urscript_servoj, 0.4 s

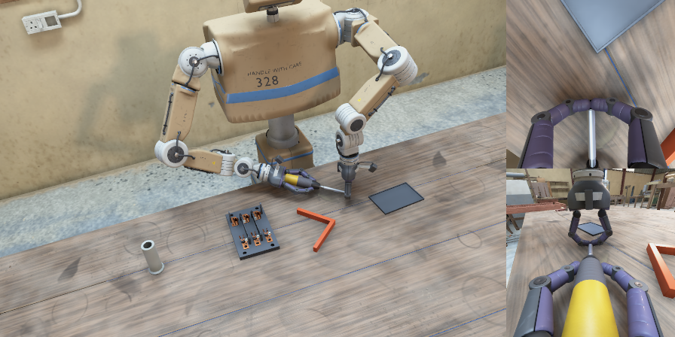R joints 29 34 -109 103 37 -5 125, 276 -1 33, 49 83 -25, 85 -52 -7, 26, tips 0 -22 146, 0 21 146. L joints 89 3 -125 91 -55 -3 -32, 341 110 -2, 0 0 -100, 87 -50 0, 0, tips 0 7 130, 0 -7 130. Torso joints 496. Base. Camera 1372 -416 1025, -78 16 -61, 29 95 -12
servoj([0.5127, 0.5975, -1.8952, 1.7895, 0.6468, -0.0857, 2.1839]) # right
rq_move(203) # right
set_thumb([0.000, -0.022, 0.146]) # right
set_index([0.000, 0.021, 0.146]) # right
servoj([1.5480, 0.0512, -2.1795, 1.5928, -0.9598, -0.0586, -0.5569]) # left
rq_move(255) # left
set_thumb([0.000, 0.007, 0.130]) # left
set_index([0.000, -0.007, 0.130]) # left
set_torso([0.496])
set_base([0.000, 0.000, 0.0000])

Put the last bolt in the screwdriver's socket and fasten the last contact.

servoj([0.5387, 0.5890, -1.9357, 1.8014, 0.6738, -0.1109, 1.9650]) # right
rq_move(233) # right
set_thumb([0.000, 0.001, 0.137]) # right
set_index([0.000, -0.012, 0.129]) # right
servoj([1.5481, 0.0504, -2.1779, 1.5953, -0.9620, -0.0597, -0.5518]) # left
rq_move(254) # left
set_thumb([0.000, 0.005, 0.129]) # left
set_index([0.000, -0.001, 0.126]) # left
